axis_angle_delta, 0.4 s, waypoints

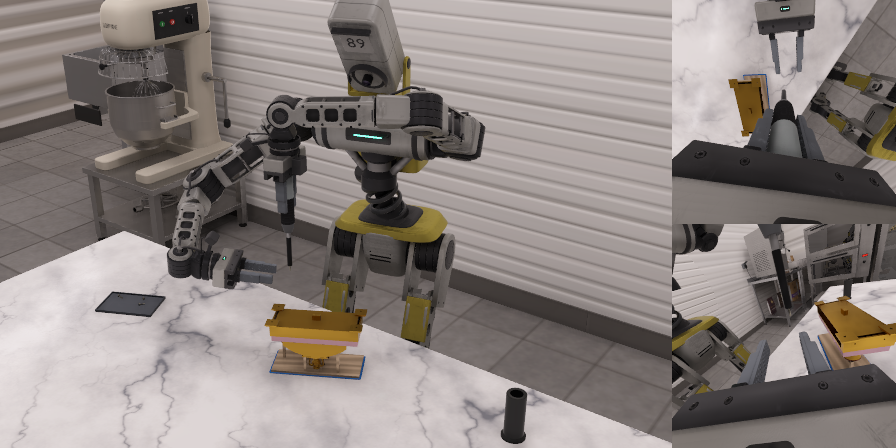R 419 -121 153, -31 95 -11, 95 31 0, 42. L 417 -69 334, 1 0 -100, -100 0 -1, 31. Base. Camera 1891 715 1031, -83 -38 -41, -41 91 -2

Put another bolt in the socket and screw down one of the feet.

right position: 2.7 14.4 1.0; rotation: -0.96 -0.27 -0.08 17.5
left position: 3.0 15.7 -1.6; rotation: -0.98 -0.02 0.19 0.3; gripper: 2.1
base: 0.0 0.0 0.0
